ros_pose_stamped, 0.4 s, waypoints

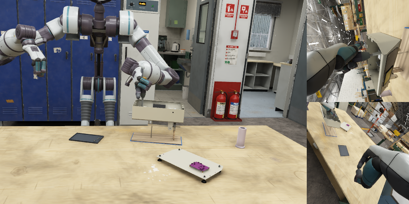R 603 -300 275, -1 0 -100, 87 50 0, 0, tips 24 46 133, 27 70 135, 9 55 93. L 756 299 253, 45 80 -40, -89 44 -14, 0, tips 85 -118 98, 31 -42 85, 7 -46 74. Base. Camera 2123 27 532, -95 19 -24, 18 98 6
right_pose: {position: {x: 0.6026, y: -0.3003, z: 0.2755}, orientation: {x: -0.500, y: -0.866, z: 0.000, w: 0.003}}
right_gripper: {position: 0.0000}
right_thumb: {thumb_x: 0.0243, thumb_y: 0.0461, thumb_z: 0.1331}
right_index: {index_x: 0.0271, index_y: 0.0704, index_z: 0.1351}
right_middle: {middle_x: 0.0089, middle_y: 0.0546, middle_z: 0.0932}
left_pose: {position: {x: 0.7556, y: 0.2986, z: 0.2534}, orientation: {x: -0.474, y: 0.690, z: 0.239, w: 0.491}}
left_gripper: {position: 0.0000}
left_thumb: {thumb_x: 0.0851, thumb_y: -0.1178, thumb_z: 0.0977}
left_index: {index_x: 0.0311, index_y: -0.0415, index_z: 0.0848}
left_middle: {middle_x: 0.0065, middle_y: -0.0456, middle_z: 0.0740}
base: {forward: 0.0000, left: 0.0000, turn_left: 0.000}

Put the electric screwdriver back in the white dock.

right_pose: {position: {x: 0.6033, y: -0.3001, z: 0.2752}, orientation: {x: -0.500, y: -0.866, z: 0.000, w: 0.003}}
right_thumb: {thumb_x: 0.0245, thumb_y: 0.0468, thumb_z: 0.1331}
right_index: {index_x: 0.0273, index_y: 0.0698, index_z: 0.1349}
right_middle: {middle_x: 0.0088, middle_y: 0.0541, middle_z: 0.0927}
left_pose: {position: {x: 0.7564, y: 0.2989, z: 0.2561}, orientation: {x: -0.474, y: 0.691, z: 0.239, w: 0.490}}
left_thumb: {thumb_x: 0.0831, thumb_y: -0.1174, thumb_z: 0.0991}
left_index: {index_x: 0.0318, index_y: -0.0418, index_z: 0.0790}
left_middle: {middle_x: 0.0073, middle_y: -0.0498, middle_z: 0.0691}
